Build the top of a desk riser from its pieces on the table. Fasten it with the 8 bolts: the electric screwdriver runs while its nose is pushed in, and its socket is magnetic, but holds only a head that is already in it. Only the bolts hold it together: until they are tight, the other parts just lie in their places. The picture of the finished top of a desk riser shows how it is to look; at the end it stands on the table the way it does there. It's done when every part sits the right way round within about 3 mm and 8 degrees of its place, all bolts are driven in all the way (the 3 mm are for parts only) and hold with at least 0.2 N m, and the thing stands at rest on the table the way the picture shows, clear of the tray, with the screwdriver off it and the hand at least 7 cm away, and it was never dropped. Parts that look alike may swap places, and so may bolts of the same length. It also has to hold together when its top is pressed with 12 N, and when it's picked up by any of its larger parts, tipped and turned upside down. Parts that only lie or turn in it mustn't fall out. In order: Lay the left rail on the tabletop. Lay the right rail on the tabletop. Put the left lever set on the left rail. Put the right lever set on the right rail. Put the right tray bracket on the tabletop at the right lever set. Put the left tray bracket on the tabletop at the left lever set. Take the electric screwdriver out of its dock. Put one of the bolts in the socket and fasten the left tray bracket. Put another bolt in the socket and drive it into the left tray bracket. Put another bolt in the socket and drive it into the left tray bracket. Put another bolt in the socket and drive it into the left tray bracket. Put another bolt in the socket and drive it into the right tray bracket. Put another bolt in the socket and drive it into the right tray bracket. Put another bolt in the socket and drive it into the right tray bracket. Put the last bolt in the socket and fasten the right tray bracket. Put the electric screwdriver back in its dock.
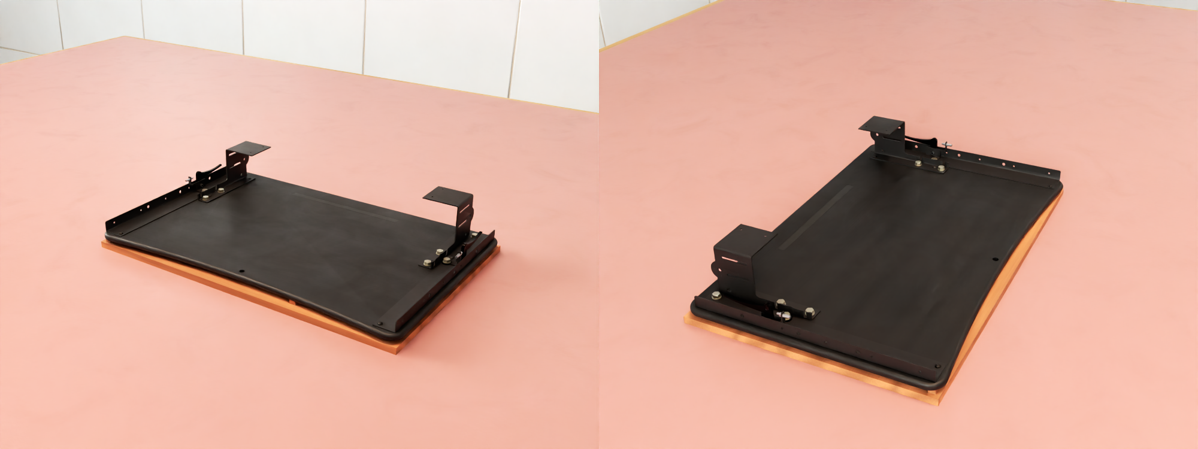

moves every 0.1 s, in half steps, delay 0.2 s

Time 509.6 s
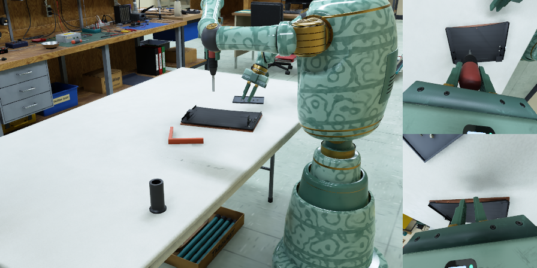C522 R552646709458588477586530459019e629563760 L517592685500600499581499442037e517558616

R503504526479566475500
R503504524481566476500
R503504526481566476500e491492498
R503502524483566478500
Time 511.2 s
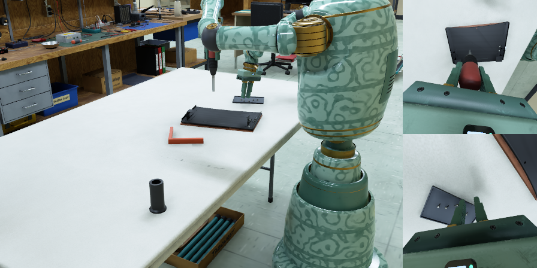C522 R555650732486599491416484449021e623559758 L517592685500600499581499442037e517558616

R503500526498572486500e482484495
R505500526501572487500
R504500524501570489500
R502502522502566491500
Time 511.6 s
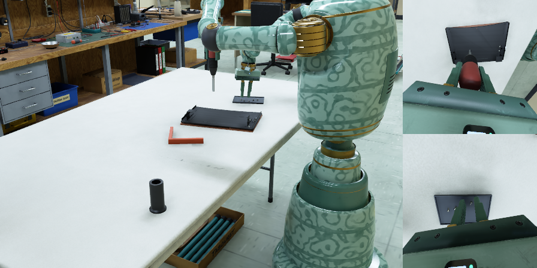C522 R556651738493600495400493499021e619557757 L517592685500600499581499442037e517558616

R503502520502556491500
R502500514502542493500
R500498508503528497500
hold
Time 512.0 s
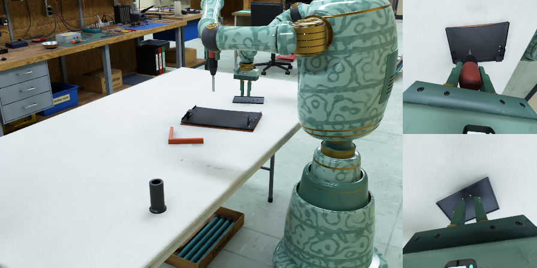C522 R557652742499600498410500544021e616556756 L517592685500600499581499442037e517558616

hold
R502500499500500500500
hold
hold
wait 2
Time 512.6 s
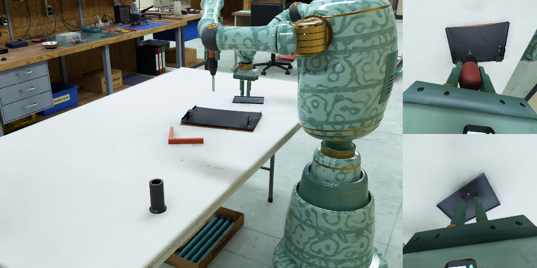C522 R556652743500600499414500552021e615555755 L517592685500600499581499442037e517558616

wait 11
R502502499500500500495
R502508499
R502514499500500500489
R500520500
R500520500
R501514498500498500500
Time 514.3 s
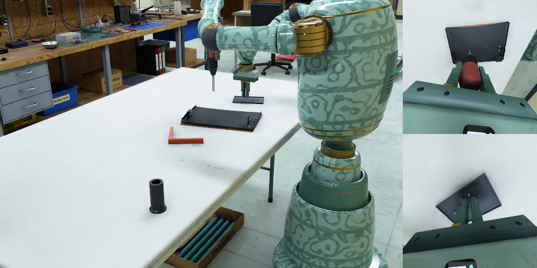C522 R557653743500600499414500552009e615556755 L517592685500600499581499442037e517558616

R502508499
R502506499
hold
R499500498
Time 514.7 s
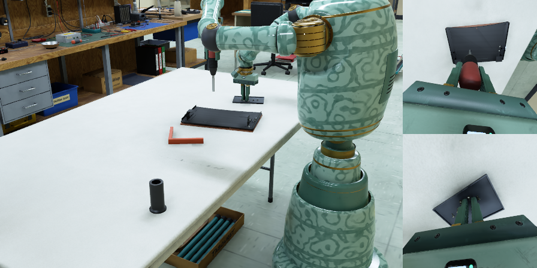C522 R557657743500600499414500551009e614559755 L517592685500600499581499442037e517558616

hold
hold
hold
hold
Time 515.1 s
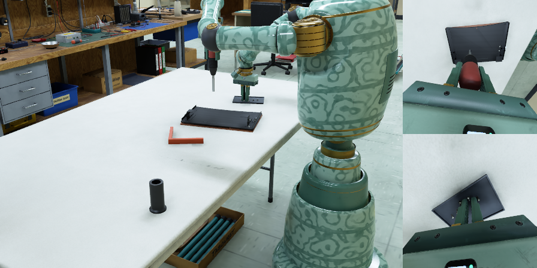C522 R556658743500600499414500551009e614559755 L517592685500600499581499442037e517558616

R502500499500500500497
hold
R502500499500500500497
hold
R502498499
R502488499500500500509
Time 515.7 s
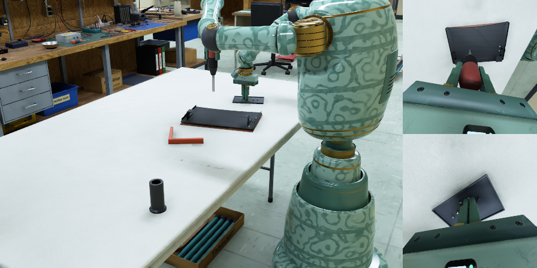C522 R557658743500600499414500551002e614559755 L517592685500600499581499442037e517558616

R502476499
R500470500
R500470500
R499480498
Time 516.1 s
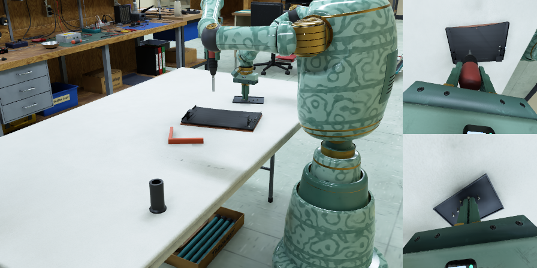C522 R557655743500600499414500551002e615558755 L517592685500600499581499442037e517558616

hold
hold
R502500499
hold
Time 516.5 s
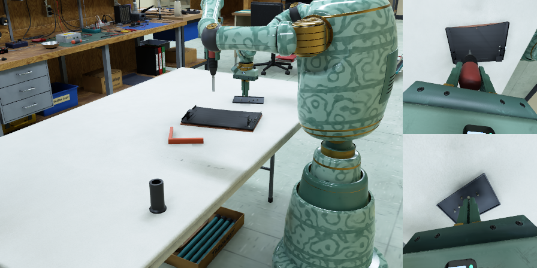C522 R556651743500600499414500551003e615555756 L517592685500600499581499442037e517558616

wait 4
R500498500500500500490 L502496501
R499498498502492501500 L506496507
R498498494505480505500 L511496516
R497496490508466508500 L515498525
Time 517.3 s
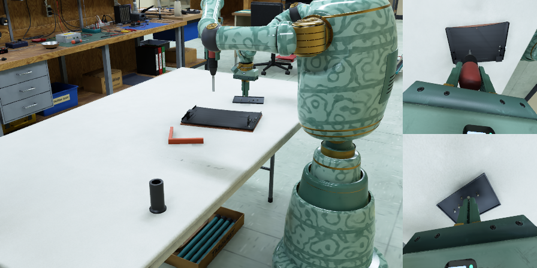C522 R557652743500600499414500551002e616556756 L517592685500600499581499442037e517558616

R494496487511454509500e502494501 L522498533
R492496486513444509500 L526498543
R494494485515438510500 L533496551
R494494485517436510500 L536496556
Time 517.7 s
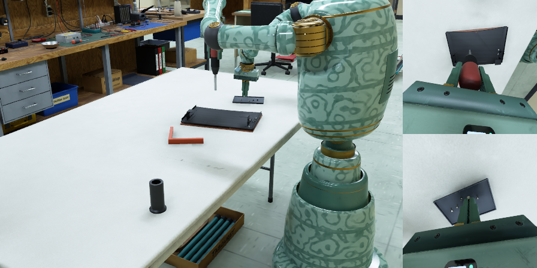C522 R555651742495600504405494529002e616555756 L520592690500600498581499442037e520558621

R493494483519436509500 L539496560
R491496484521440507500 L537496558
R491496484522440506500e504512501 L533498553
R491494484526438503500 L529502544
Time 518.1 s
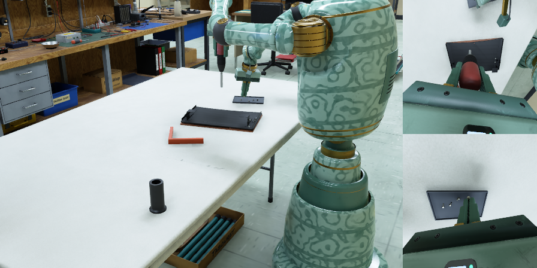C522 R553650739484598512403486481002e617555756 L527593702500600498581499442037e528556633

R492492486528438503500 L522506535
R492492486530440502500 L515506523
R492494486530442502500 L508504512
R491494484531444500500e499518498 L503504503
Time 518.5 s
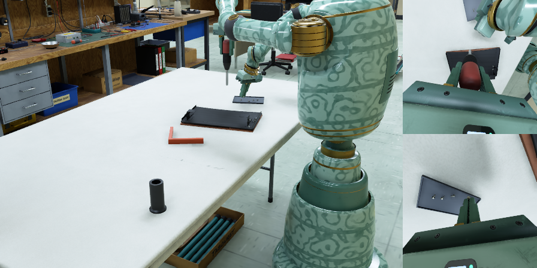C522 R551649736474594520422491438002e617556756 L533594712500600498581499442037e538554642

R491494484535442499500
R493494483534444497500 L502500499
R493494481536446496500e488510495
R491494484538446496500e490518494
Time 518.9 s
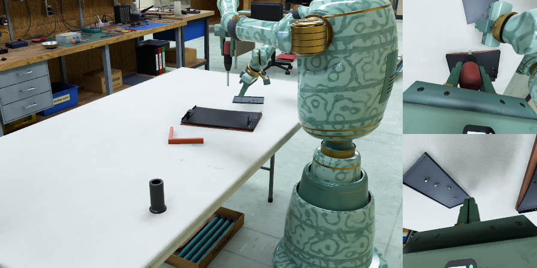C522 R548648733463589528456510411002e616559756 L534595714500600499581499442037e540555643

R491494484540448493500
R491492484542450493500e487518491
R493492481543450492500
R493494483543452492500e492526492
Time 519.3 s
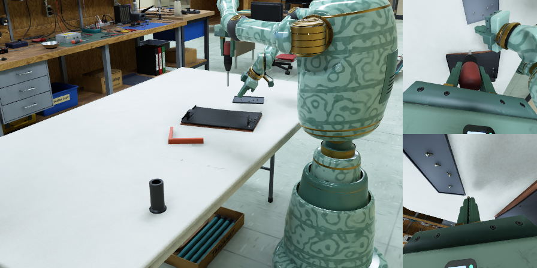C522 R546647729454582535495536407002e613561754 L534595714500600499581499442037e540555643

R491492484545454492500
R493492483547454489500e491526490
R491492482546456487500
R493494483548458487500e488524487
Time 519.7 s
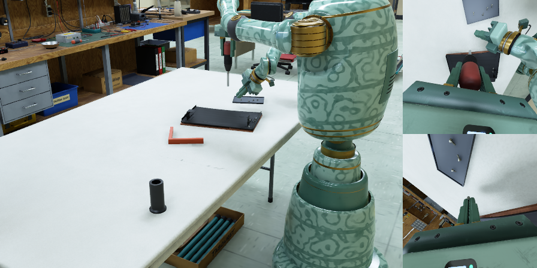C522 R544645725445572541529563428002e610565752 L534595714500600499581499442037e540555643

R491492484551460488500
R493492483550462486500e488526487
R494490485552464486500
R495490483554464485500e489526484
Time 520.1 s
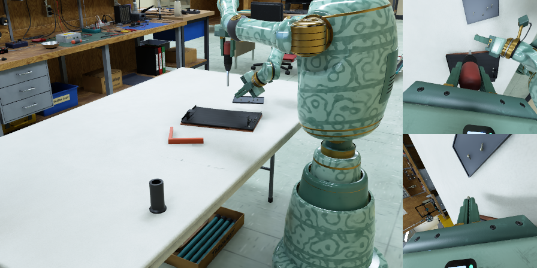C522 R542644722437562547553578468002e607569749 L534595714500600499581499442037e540555643

R493490483555466483500
R495492483557468482500e489528482
R493492483557470482500
R496492485557474482500e491528484
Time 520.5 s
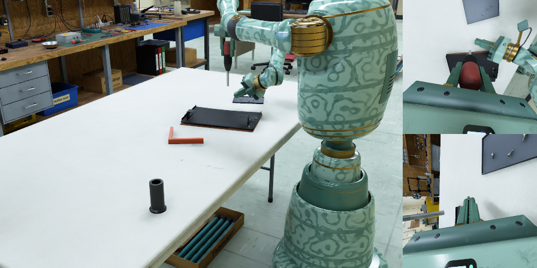C522 R541642718431551551565574515002e604574746 L534595714500600499581499442037e540555643

R496490485557474482500
R495492483557476480500e488522480
R493492481559478480500
R490492486555482483500e488518478
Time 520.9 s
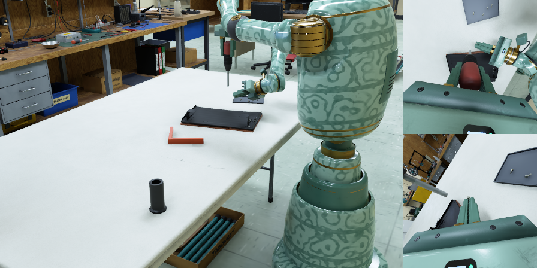C522 R540641715426538555567549556002e602579742 L534595714500600499581499442037e540555643

R487492491548484485500e494516485
R485494498536488488500
R481496505525494491500e493500496
R480496510512498497500
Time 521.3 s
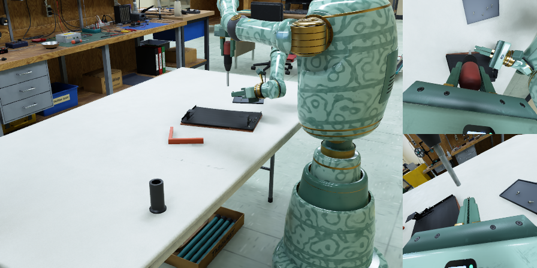C522 R538639713422527557562517577002e599583738 L534595714500600499581499442037e540555643

R486498508504498499500e503500503
R493498506
hold
R500498500
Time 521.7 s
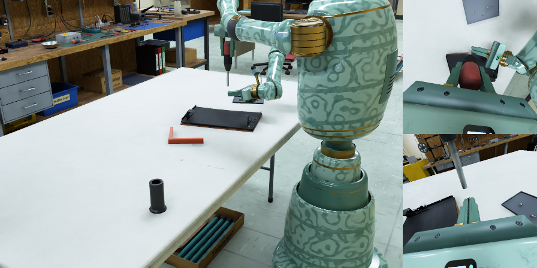C522 R533639714421522557559501581002e598583737 L534595714500600499581499442037e540555643

hold
hold
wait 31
L501504498
L502512499
